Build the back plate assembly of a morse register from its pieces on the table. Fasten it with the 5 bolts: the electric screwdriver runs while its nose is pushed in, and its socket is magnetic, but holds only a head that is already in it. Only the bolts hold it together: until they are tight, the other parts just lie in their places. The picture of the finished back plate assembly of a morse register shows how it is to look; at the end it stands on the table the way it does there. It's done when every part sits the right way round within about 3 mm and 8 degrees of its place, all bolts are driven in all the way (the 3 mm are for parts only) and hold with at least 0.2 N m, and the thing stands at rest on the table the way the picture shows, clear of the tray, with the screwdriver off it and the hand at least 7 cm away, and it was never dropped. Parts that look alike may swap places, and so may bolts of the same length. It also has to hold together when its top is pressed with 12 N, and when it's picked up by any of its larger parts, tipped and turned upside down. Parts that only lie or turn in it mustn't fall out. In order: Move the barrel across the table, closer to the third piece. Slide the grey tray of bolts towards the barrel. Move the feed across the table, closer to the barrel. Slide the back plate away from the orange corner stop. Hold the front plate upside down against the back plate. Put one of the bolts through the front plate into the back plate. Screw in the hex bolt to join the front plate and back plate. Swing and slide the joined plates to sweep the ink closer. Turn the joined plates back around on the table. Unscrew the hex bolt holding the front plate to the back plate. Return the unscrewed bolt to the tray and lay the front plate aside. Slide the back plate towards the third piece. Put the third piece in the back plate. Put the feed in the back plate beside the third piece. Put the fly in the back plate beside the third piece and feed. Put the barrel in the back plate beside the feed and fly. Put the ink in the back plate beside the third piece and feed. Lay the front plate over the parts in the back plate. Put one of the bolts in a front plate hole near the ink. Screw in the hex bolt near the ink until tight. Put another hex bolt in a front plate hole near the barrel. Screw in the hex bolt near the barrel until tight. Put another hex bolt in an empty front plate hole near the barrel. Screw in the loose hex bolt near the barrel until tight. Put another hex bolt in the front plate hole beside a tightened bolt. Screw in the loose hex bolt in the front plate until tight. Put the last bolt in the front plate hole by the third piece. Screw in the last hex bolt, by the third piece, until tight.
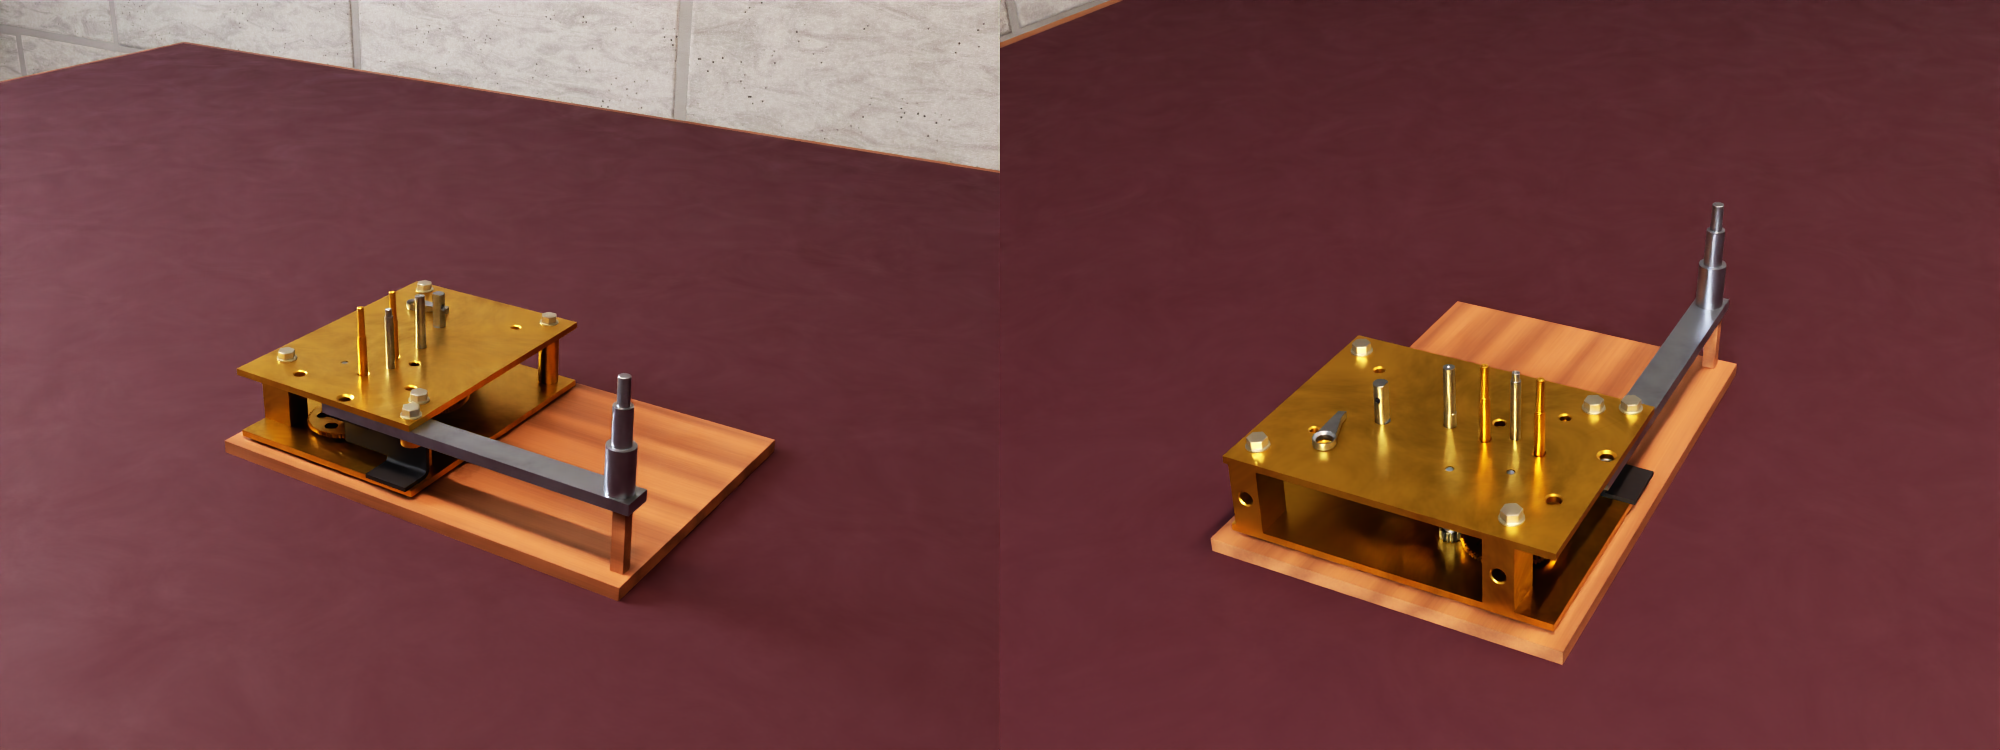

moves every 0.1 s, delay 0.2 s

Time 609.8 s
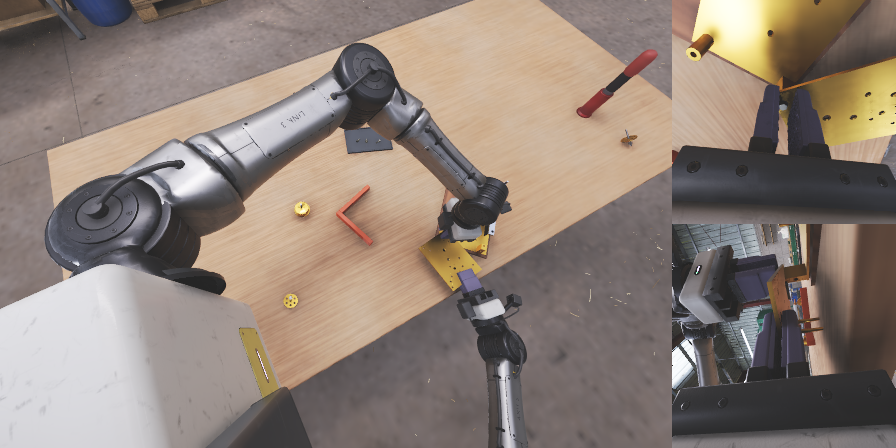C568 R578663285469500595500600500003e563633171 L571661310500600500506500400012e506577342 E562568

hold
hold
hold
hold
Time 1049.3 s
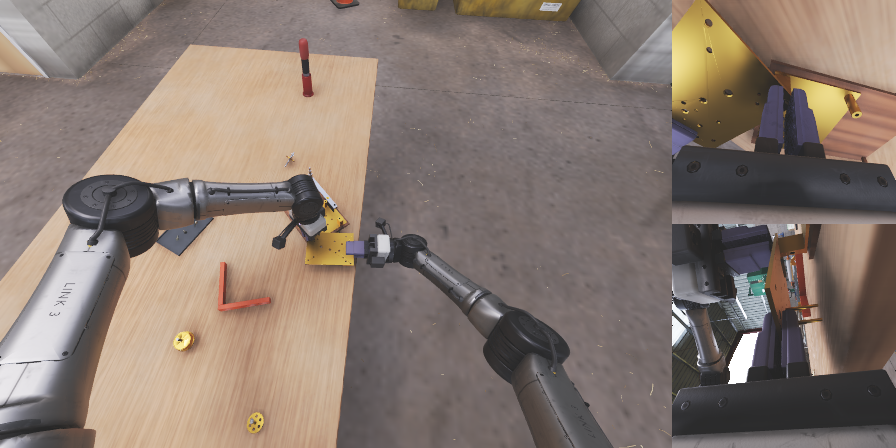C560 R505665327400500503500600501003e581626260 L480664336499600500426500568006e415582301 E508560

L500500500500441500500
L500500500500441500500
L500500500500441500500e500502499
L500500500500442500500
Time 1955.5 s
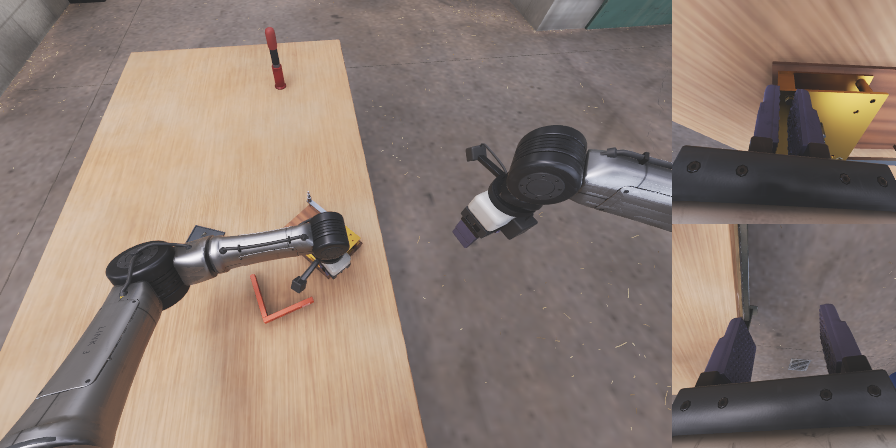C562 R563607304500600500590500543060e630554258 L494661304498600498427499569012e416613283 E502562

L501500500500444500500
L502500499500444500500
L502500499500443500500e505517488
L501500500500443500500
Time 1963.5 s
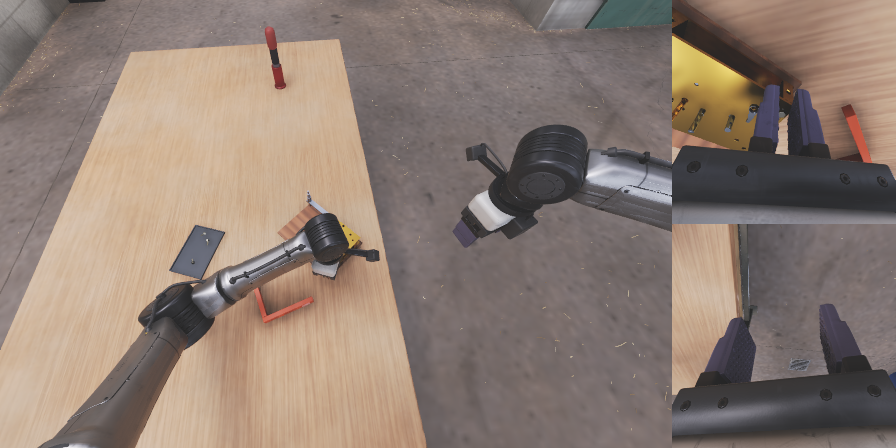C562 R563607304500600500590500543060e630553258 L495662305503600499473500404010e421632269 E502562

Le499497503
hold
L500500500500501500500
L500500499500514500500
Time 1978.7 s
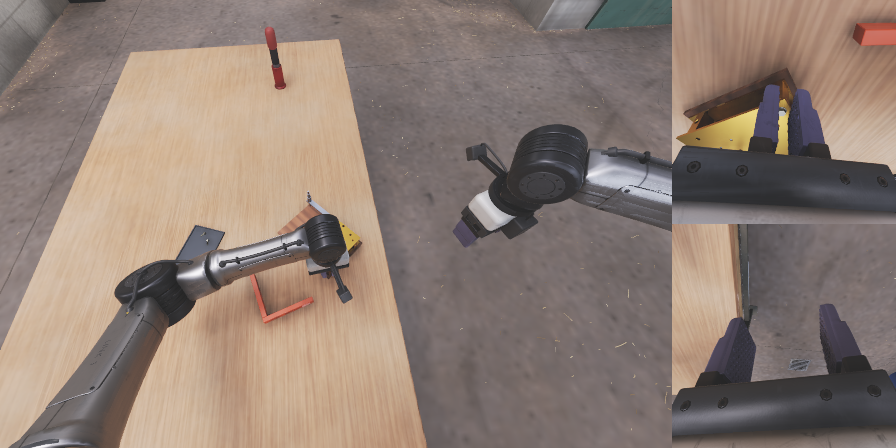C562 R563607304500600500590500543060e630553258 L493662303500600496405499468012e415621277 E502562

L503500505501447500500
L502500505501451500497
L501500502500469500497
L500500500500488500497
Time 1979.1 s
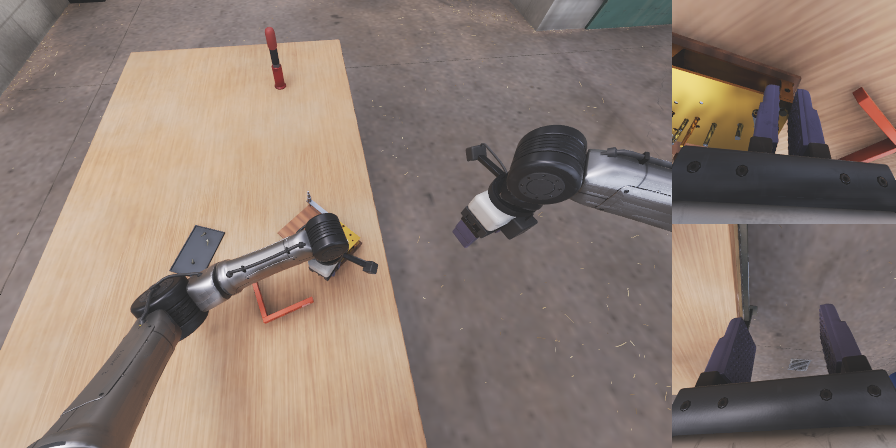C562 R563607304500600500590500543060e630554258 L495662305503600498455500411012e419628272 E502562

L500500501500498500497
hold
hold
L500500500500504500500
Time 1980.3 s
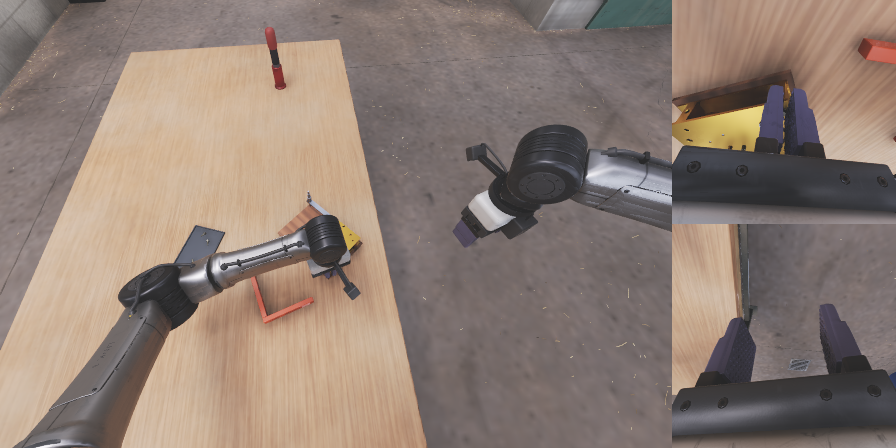C562 R563607304500600500590500543060e630553258 L493662303501600497404500471006e416622276 E502562

L495500501499553500500
L495500502500554500500
L496500503500554500500
L497500504500553500500e498481510
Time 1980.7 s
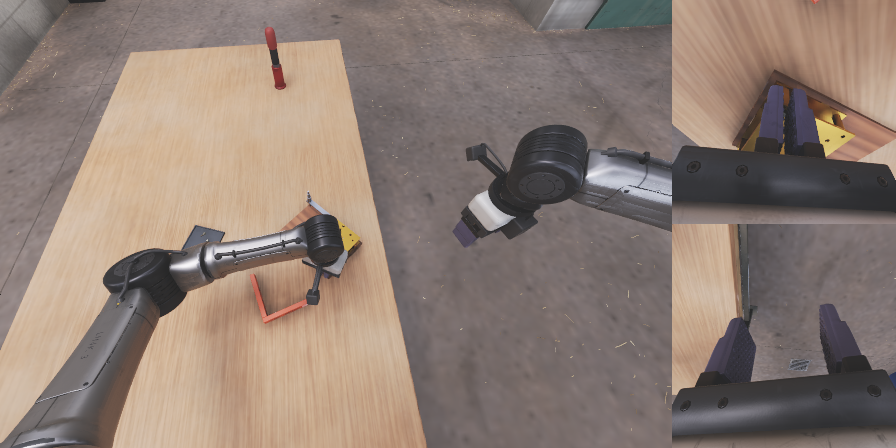C562 R563607304500600500590500543060e630553258 L491662302498600497412500548006e413615281 E502562

L497500504500553500500
L498499505500553500500
L499499505500553500500
L499500506501553500500
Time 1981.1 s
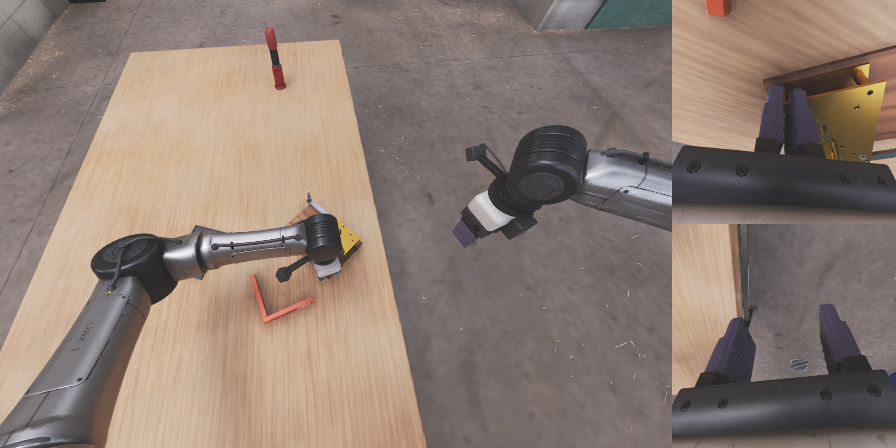C562 R563607304500600500590500543060e630554258 L490662304497600499473500596006e412607285 E502562

L500500506501553500500
L501500505500550500506
L501500503500532501500
hold
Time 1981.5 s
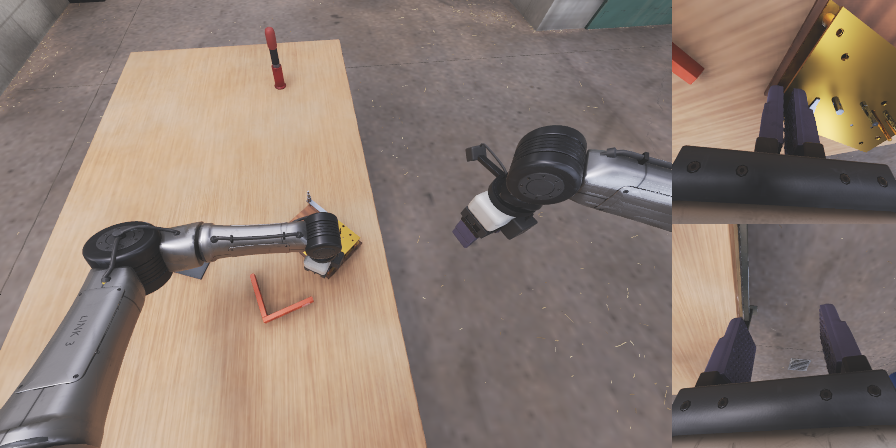C562 R563607304500600500590500543060e630554258 L489662306497600502549500587006e412602288 E502562

L499500501
hold
hold
hold
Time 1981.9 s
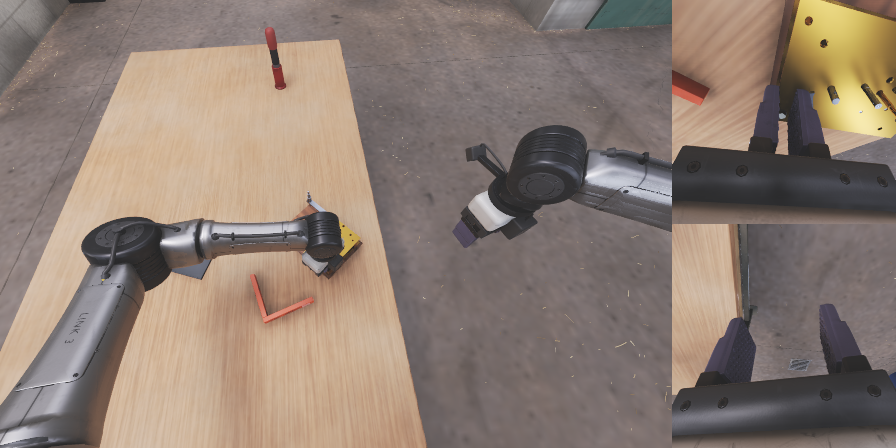C562 R563607304500600500590500543060e630554258 L489662307497600502564500577012e413600289 E502562

hold
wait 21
L499499499500485500500e499501500
L498499496500463499500
L498500495500450499500
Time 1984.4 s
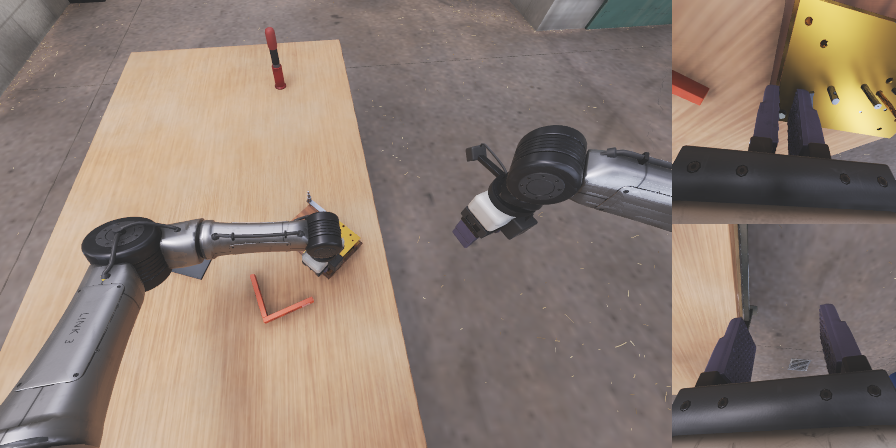C562 R563607304500600500590500543060e630554258 L489662307497600502562500578012e413600289 E502562

L499501495500447500500
L501500495500447500500e500513494
L502500495500446500500
L501500495500446500500
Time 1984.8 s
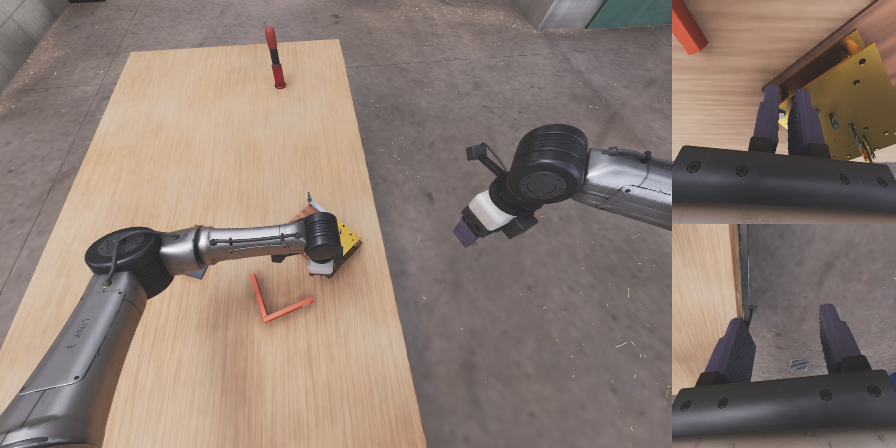C562 R563607304500600500590500543060e630553258 L489662305496600500495500600012e412604286 E502562

L502500495500447500500
L503501496500447500500
L505501498500447500500
L505500499500447500500e505514492
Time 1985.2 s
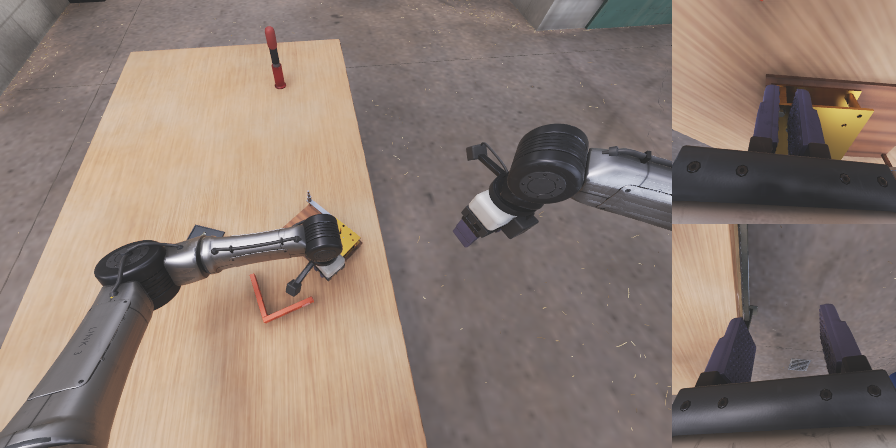C562 R563606304500600500590500543060e630553258 L490662303497600498425499567012e412611283 E502562

L505500499500447500500
L505500500500446500500
L505500500500446500500
L505500501500447500500
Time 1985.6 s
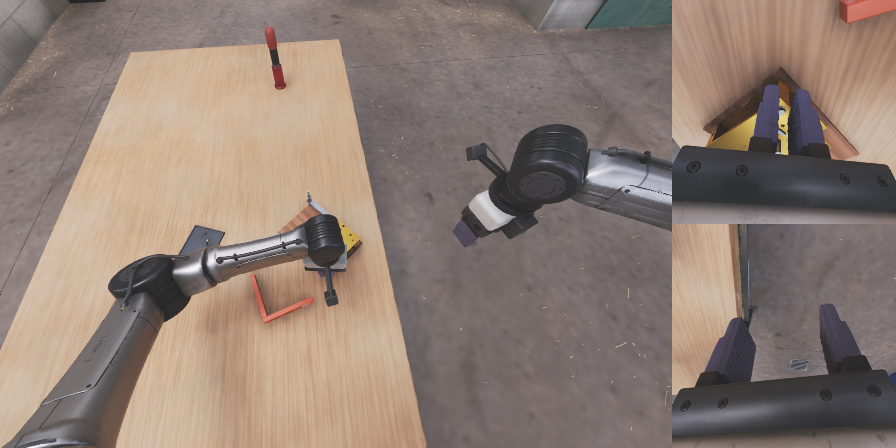C562 R563607304500600500590500543060e630553258 L493662303500600497400499494012e414618279 E502562

L505500503500447500500e508515490
L504500504500447500500
L503500504500447500497
L502501503500462500497
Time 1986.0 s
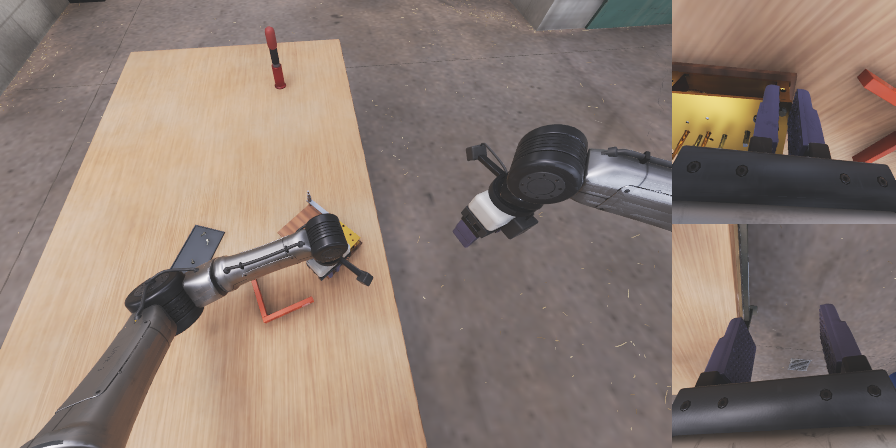C562 R563607304500600500590500543060e630553258 L495662304502600497435499424012e418625274 E502562

L501501501500484500497
L500500501501497500497
L500499501501500500497
hold
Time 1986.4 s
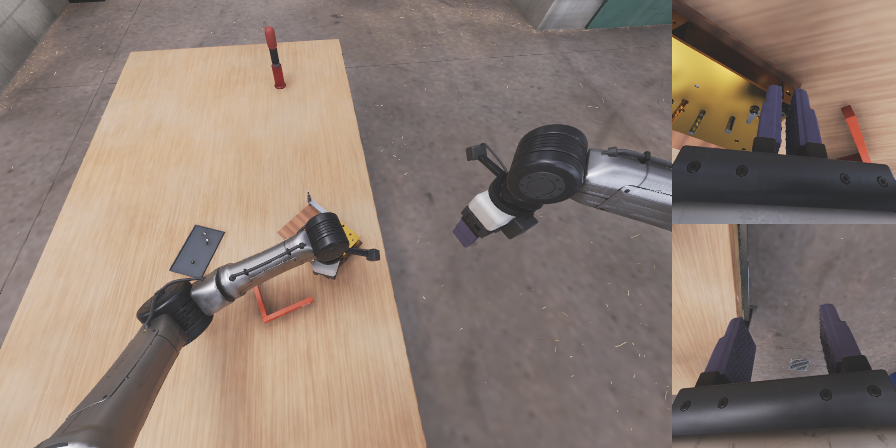C562 R563607304500600500590500543060e630553258 L495662305503600498473499404007e421630270 E502562

L500499500500501500500
L499500499500516500500
L498500498500537500500e491486511
L497500497500550500500
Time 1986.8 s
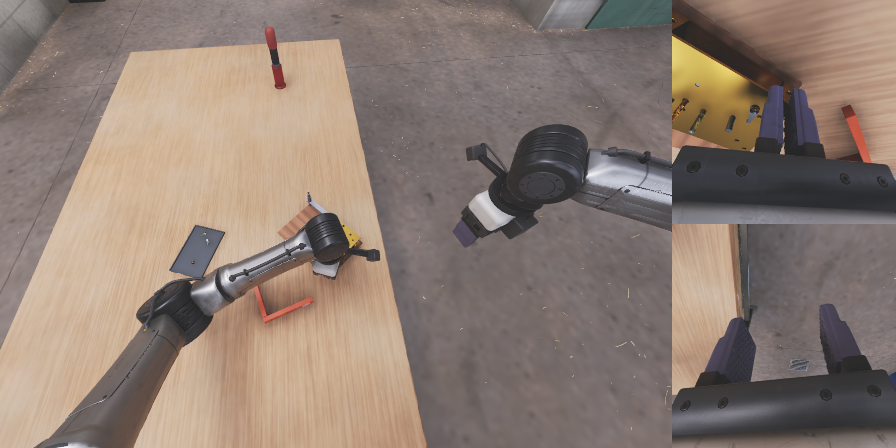C562 R563607304500600500590500543060e630553258 L495662305503600499471500404006e421630270 E502562

L496500497500553500500
L495500497500554500500
L495499498500554500500
L495499499500554500500e493480513
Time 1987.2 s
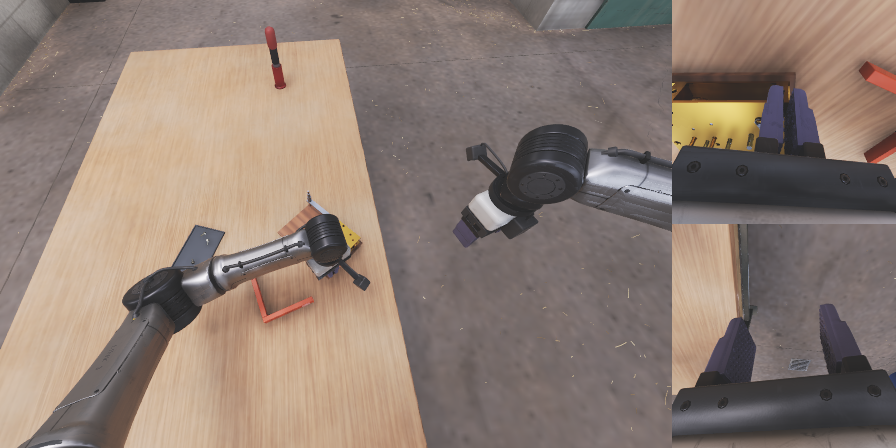C562 R563607304500600500590500543060e630553258 L494662303502600497415500447006e417624275 E502562

L495500500500553500500
L495500502500553500500
L495500503500553500500
L495500503500553500500
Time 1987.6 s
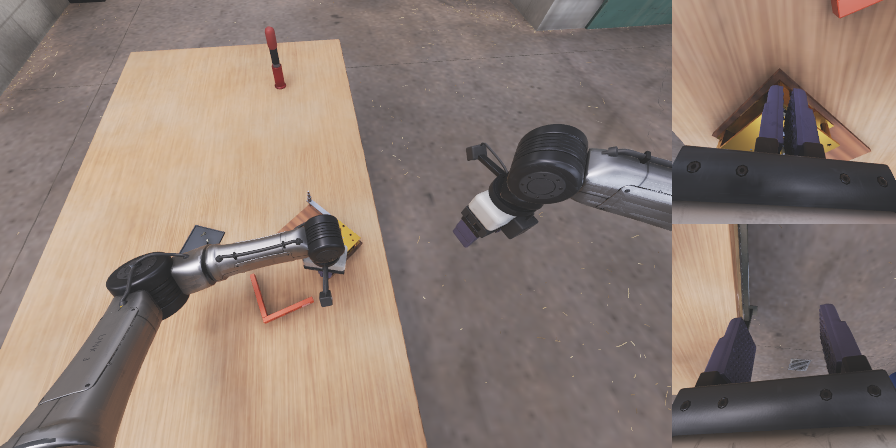C562 R563607304500600500590500543060e630553258 L492662302499600497403500524006e414617280 E502562

L496500504501553500500e498481510
L497500505501553500500
L497500505500553500500
L498500505500554501500
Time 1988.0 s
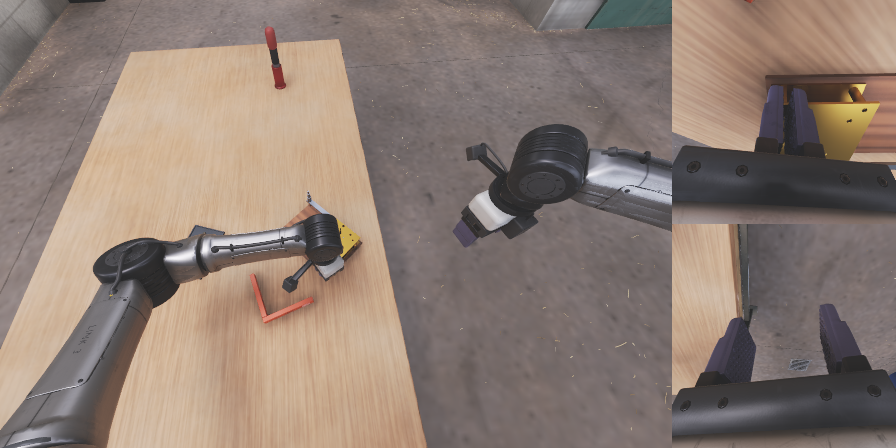C562 R563607304500600500590500543060e630554258 L490662303497600499449500586006e412609284 E502562

L499500506501554501500
L500500505500553500500
L501499505500552500506
L501499504500538500500
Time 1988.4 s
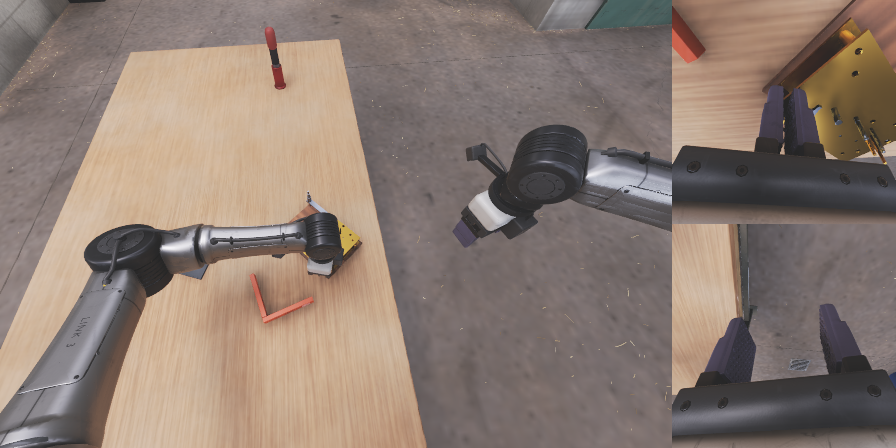C562 R563607304500600500590500543060e630553258 L489662305497600501525500597006e412603287 E502562

Le502492504
L500500500500503500500
hold
L501500499500500500500
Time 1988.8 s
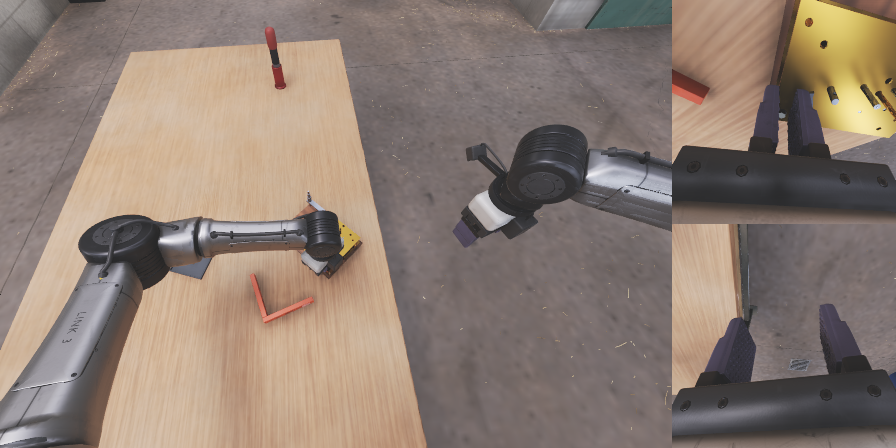C562 R563607304500600500590500543060e630553258 L489662307497600502564500577012e413598289 E502562

hold
hold
hold
hold
hold
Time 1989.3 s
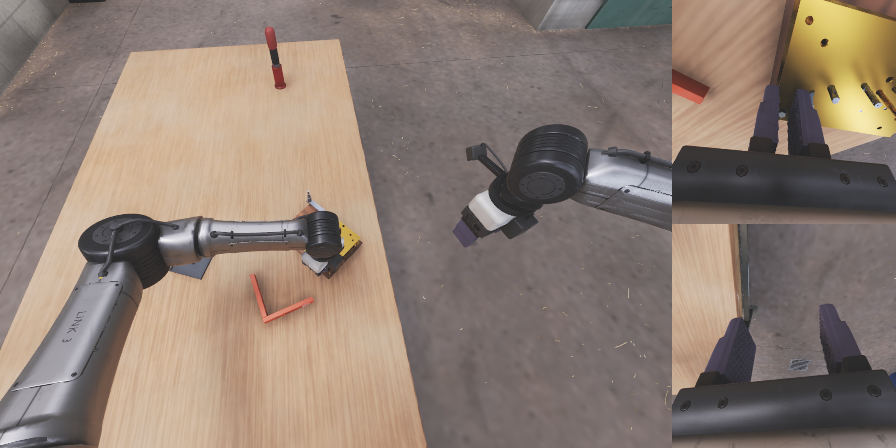C562 R563607304500600500590500543060e630553258 L489662307497600502564500577012e413598289 E502562

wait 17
L500500500500499500500
L499500499500482500500
L498500497500461500500
L498501495500450500500
L499501495500447500500
L500500495500447501500
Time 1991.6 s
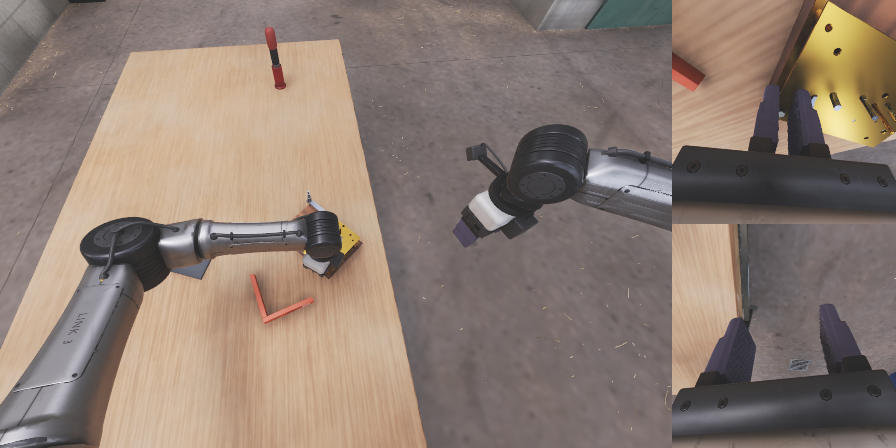C562 R563607304500600500590500543060e630553258 L489662306497600501540500592012e412600288 E502562

L501500495500447501500
L502500495500447500500e501514493
L503500496500447500500
L503500497500447500500
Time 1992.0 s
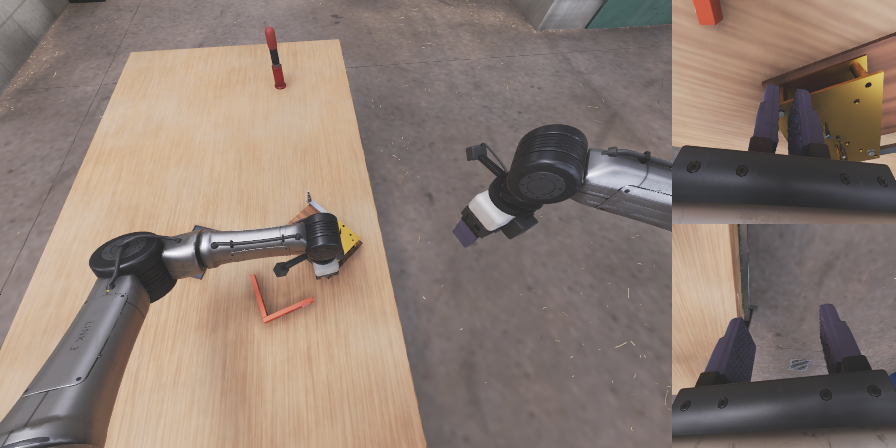C562 R563607304500600500590500543060e630553258 L489662304496600499464500593012e412607285 E502562

L505501497500447500500
L505501498500447500500
L505500499500447500500e505515491
L505500500500447500500
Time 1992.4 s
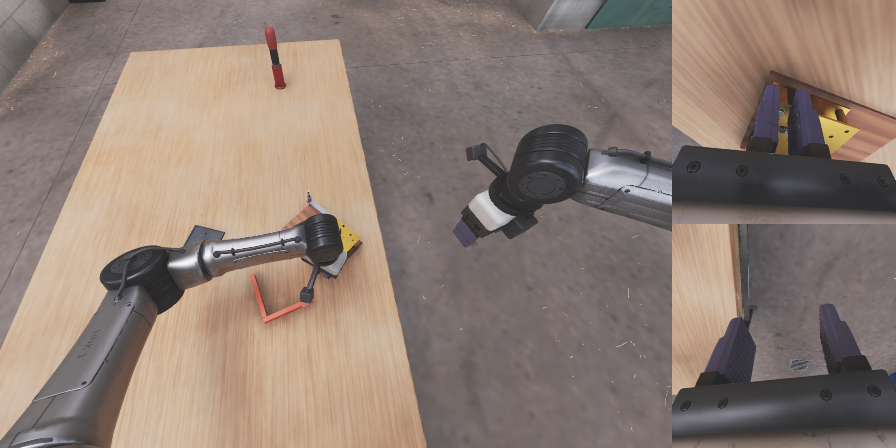C562 R563607304500600500590500543060e630553258 L491662303498600497409500540012e413614281 E502562

L505500501500447500500
L505500502500447500500
L505500502500447500500
L504500503500447500500e509515490
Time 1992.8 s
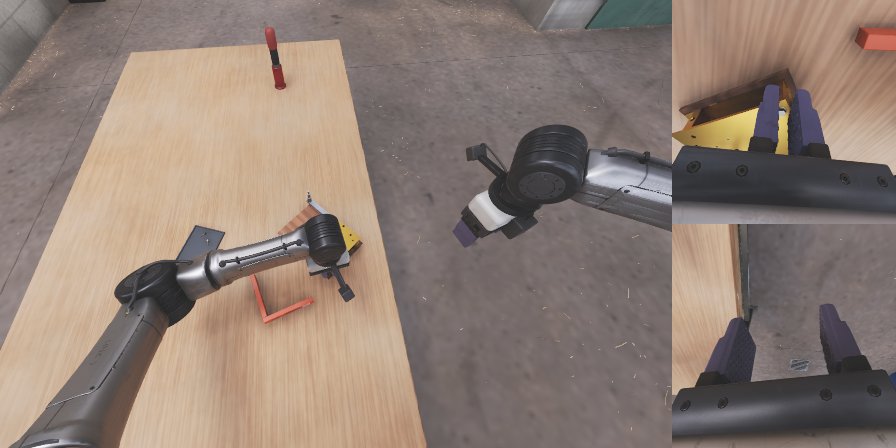C562 R563607304500600500590500543060e630553258 L493662303501600496407500463012e416622277 E502562

L503501504500448501497
L501500504500464501497
L500500501501485500497
L500500500501497500497
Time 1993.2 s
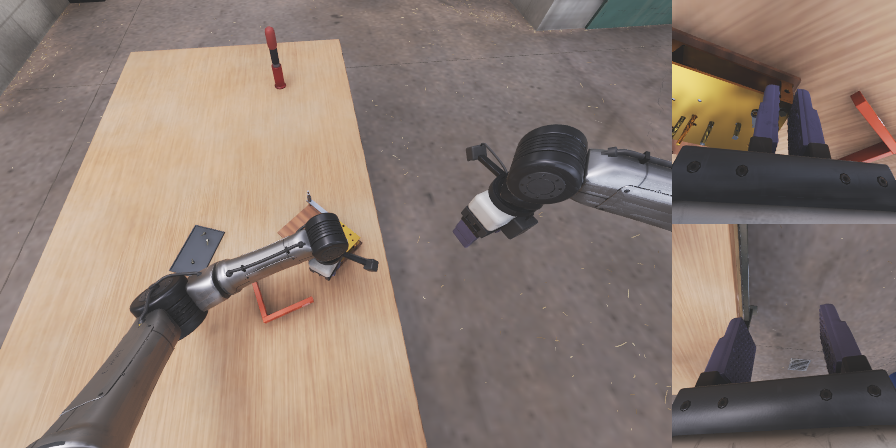C562 R563607304500600500590500543060e630553258 L495662305503600498460499408012e420628272 E502562

L500500500500501500497
hold
L500500500500502500500
L499500499500518500500
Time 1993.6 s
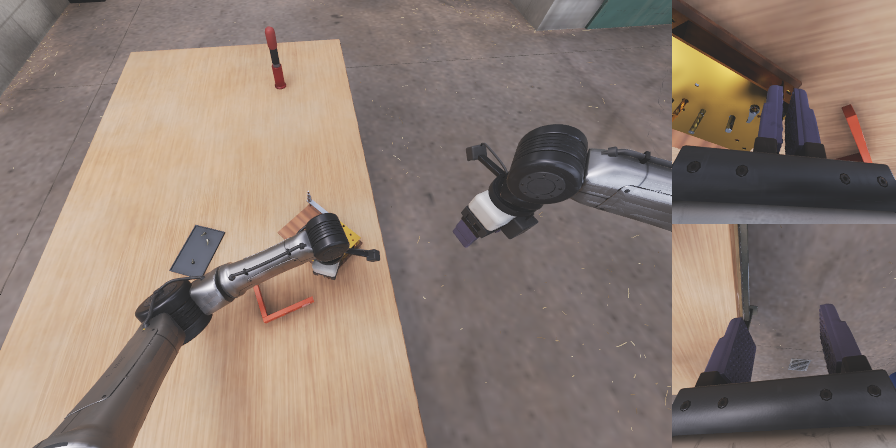C562 R563607304500600500590500543060e630553258 L495662305503600499472500404007e420630271 E502562

L498500498500538500500
L497500497500550500500e489482513
L496500498500554500500
L495499499500554500500
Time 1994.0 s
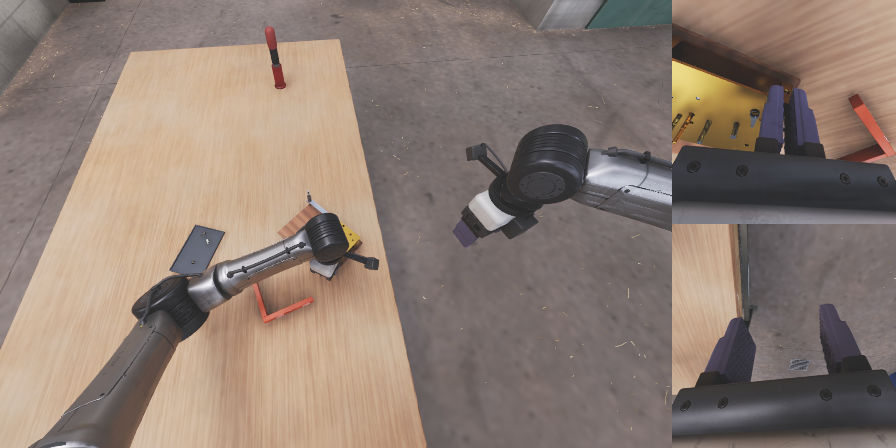C562 R563607304500600500590500543060e630553258 L495662304503600498447499415006e419628273 E502562

L495499499500554500500
L495499500500554500500
L495499501500554500500e493480512
L495499502500553500500
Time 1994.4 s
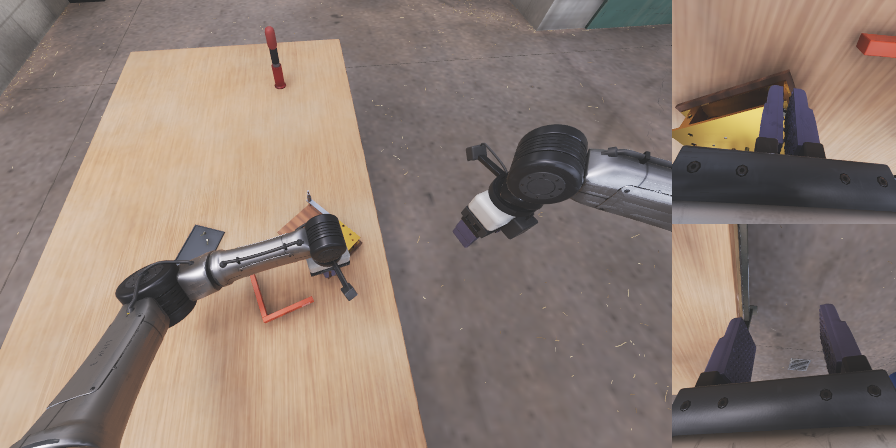C562 R563607304500600500590500543060e630553258 L493662303500600496403499477006e415620278 E502562

L495500503500553500500
L495500503501554500500
L496499504501554500500
L497499505500553500500
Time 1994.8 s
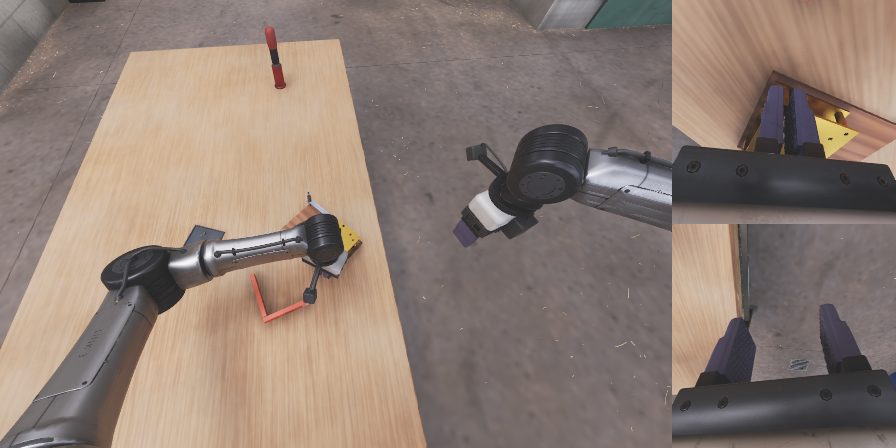C562 R563607304500600500590500543060e630553258 L491662303498600497415500553006e413612282 E502562

L498499505500553500500e500481510
L499500506501554501500
L500500506501554501500
L501499506500553500500
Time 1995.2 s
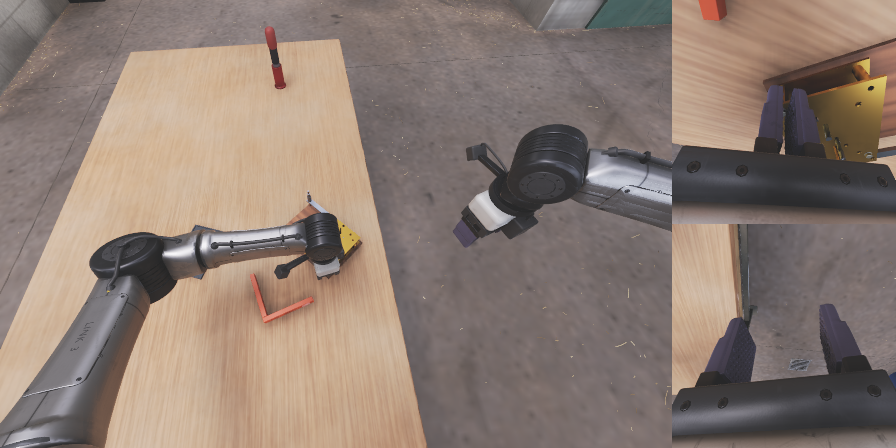C562 R563607304500600500590500543060e630553258 L490662304497600499479500598007e412605286 E502562

L501499505500551500505
L501499503501535500500
L501499501500515500500
hold
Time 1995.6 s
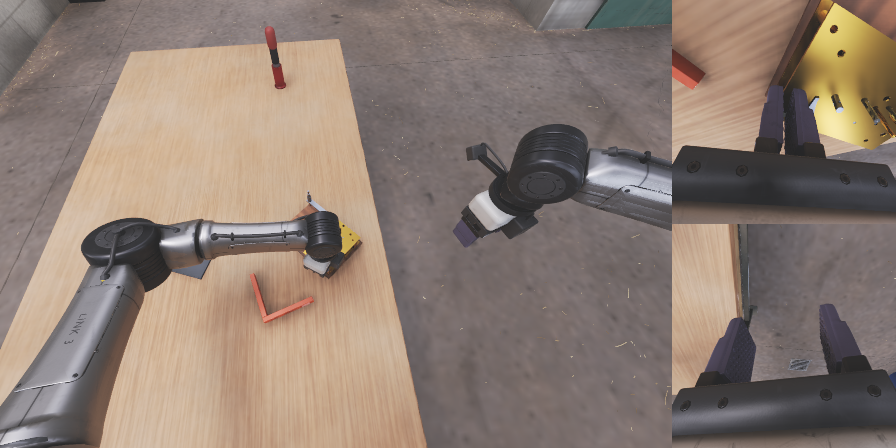C562 R563607304500600500590500543060e630553258 L489662306497600502554500584007e413599289 E502562

hold
hold
hold
hold
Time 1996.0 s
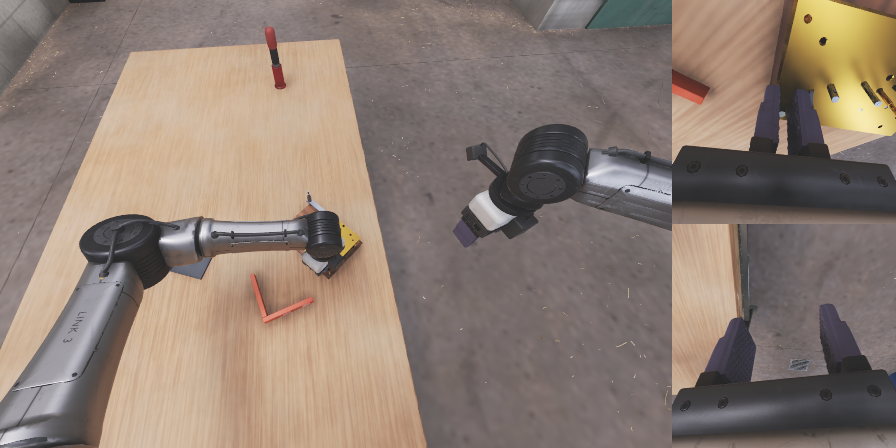C562 R563607304500600500590500543060e630553258 L490662307497600502565500576011e413598289 E502562

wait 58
L499500499500487500500
L498501498501466500500
L498501496500452500500e498510495
L499501495500448500500
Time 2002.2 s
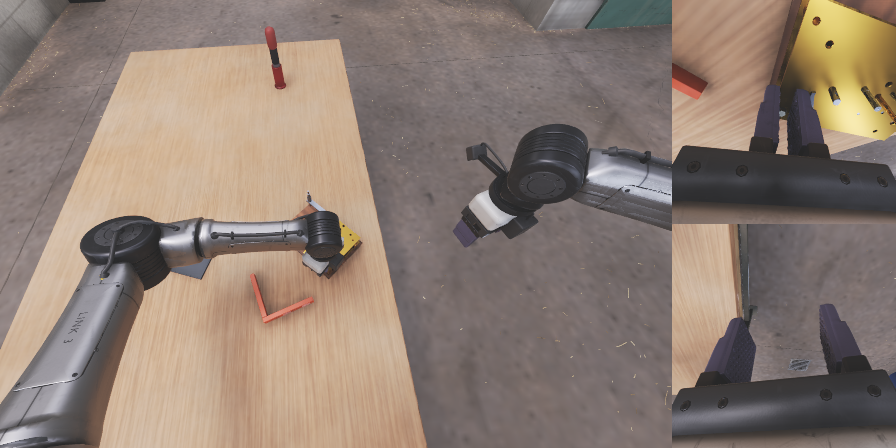C562 R563607304500600500590500543060e630553258 L489662306497600502553500585011e413599289 E502562

L499500495500449500500
L500500495500449500500
L501500496500448500500
L503501496500448500488
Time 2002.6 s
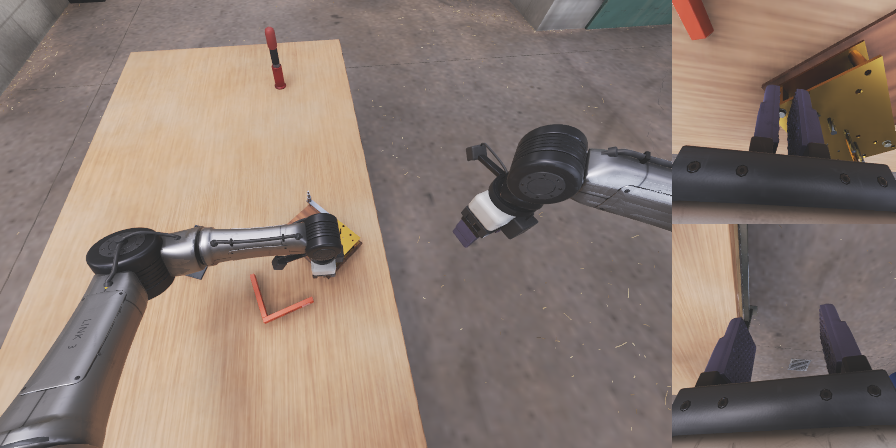C562 R563607304500600500590500543060e630553258 L489662304496600500481500598011e412605286 E502562

L503501497500462500500
L501500499500482500500
L500500500
hold
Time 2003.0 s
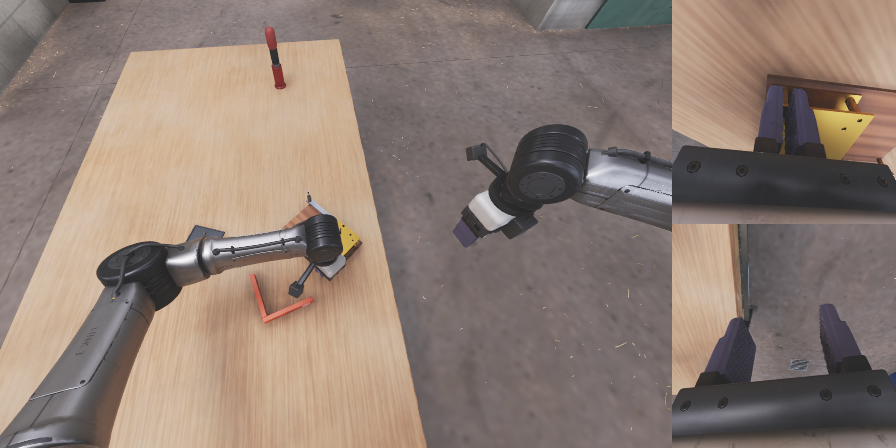C562 R563607304500600500590500543060e630553258 L490662303497600498427500568007e412611283 E502562

hold
hold
hold
hold
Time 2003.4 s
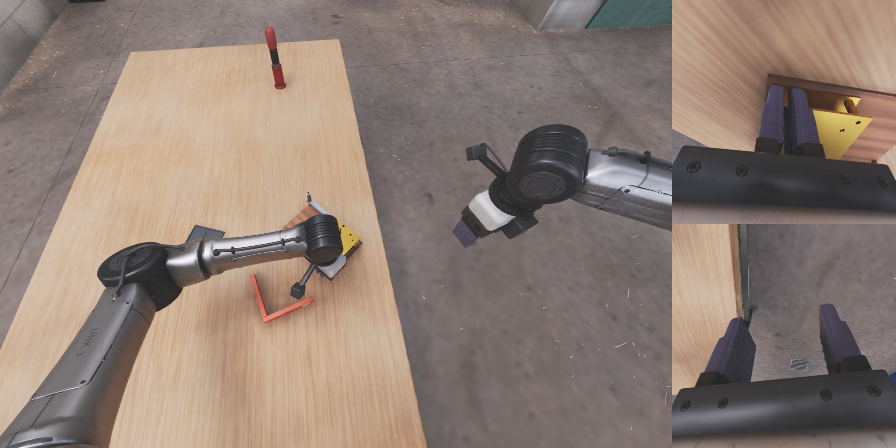C562 R563607304500600500590500543060e630553258 L491662303497600498426500567006e413612283 E502562

hold
hold
hold
hold
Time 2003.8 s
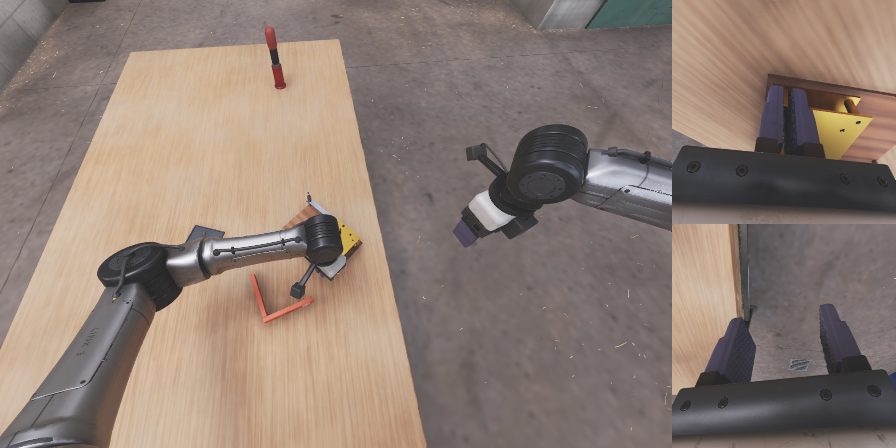C562 R563607304500600500590500543060e630553258 L491662303497600498426500567006e413612283 E502562

L499503500
L499506500
L499509500
L499511500
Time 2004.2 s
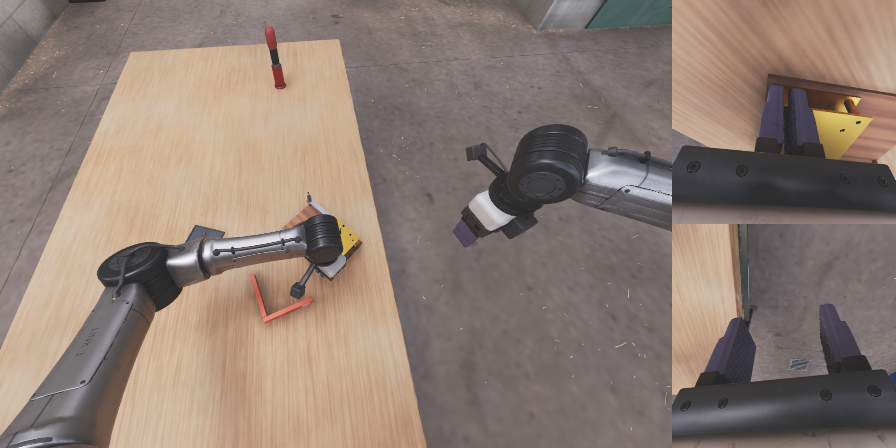C562 R563607304500600500590500543060e630553258 L491662303498600498426500567006e413612283 E502562

L499514500
L499517500500501501500
L498518501500507501500
L498519501499514501500
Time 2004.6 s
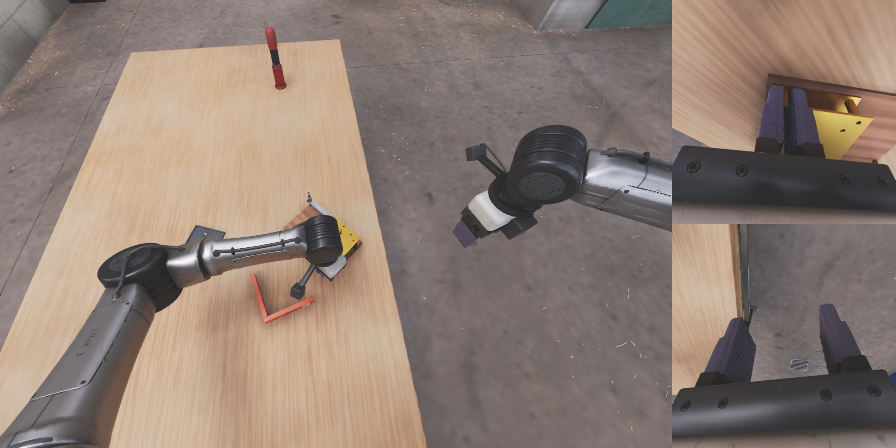C562 R563607304500600500590500543060e630554258 L491663303498600498426500567006e413612282 E502562

L498519502499518502500
L498519502500519502500
L498518502500519502500
L498518502500519502500
